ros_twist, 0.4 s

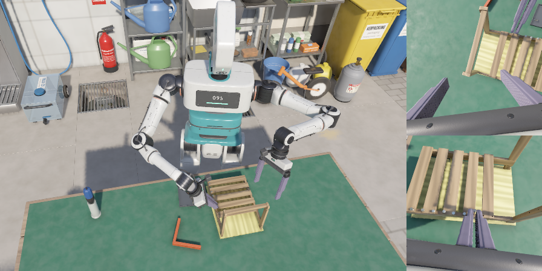R 470 20 86, -11 55 -83, 98 21 1, 6. L 489 234 280, 29 -12 -95, -77 -62 -16, 116. Base. Camera 1306 -53 1395, -71 0 -71, -5 100 4

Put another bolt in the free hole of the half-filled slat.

right_twist: {linear: {x: -0.001, y: -0.001, z: -0.013}, angular: {x: 0.01, y: 0.01, z: 0.01}}
right_gripper: {position: 0.000}
left_twist: {linear: {x: 0.000, y: 0.000, z: 0.000}, angular: {x: 0.00, y: 0.00, z: 0.00}}
left_gripper: {position: 0.116}
cmd_vel: {linear: {x: 0.000, y: 0.000}, angular: {z: 0.000}}
